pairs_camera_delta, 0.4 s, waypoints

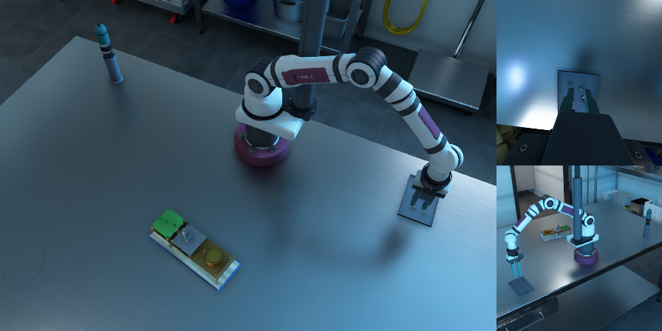R 469 104 1245, 8 49 87, -91 -32 26, 20. Camera 1128, 0 -58 -82

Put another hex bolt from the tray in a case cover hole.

position x=+48 y=-65 z=+61 rotation rx=-6.4 ry=-10.2 rz=-8.1
